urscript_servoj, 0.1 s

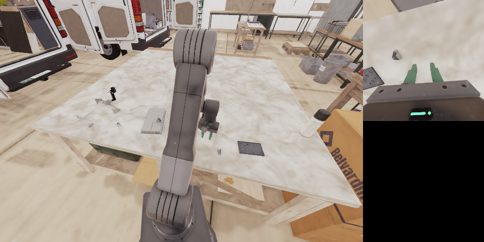R joints 23 42 98 0 40 6, 440 -235 92, 0 0 -100, 49 87 0, 34. Torso joints 449. Base. Camera -86 -12 736, 73 -10 -68, -13 -99 0
servoj([0.4089, 0.7250, 1.7181, 0.0054, 0.6949, 0.1045])
rq_move(176)
set_torso([0.449])
set_base([0.000, 0.000, 0.0000])

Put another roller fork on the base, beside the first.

servoj([0.5223, 0.7525, 1.7306, 0.0029, 0.6549, -0.1669])
set_base([0.000, 0.000, 0.0003])
